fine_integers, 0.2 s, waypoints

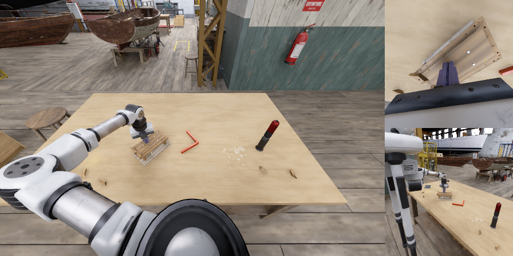R 714 268 89, 5 2 -100, 40 -92 0, 3. Base. Head 0 46. Camera 251 0 680, 69 0 -72, 0 -100 0
71432,26796,8902,-30606,-6409,-855,261,0,0,0,-11,8041

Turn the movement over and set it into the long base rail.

71435,26792,8846,-30503,-6301,-669,25,-3,-3,0,-17,8049
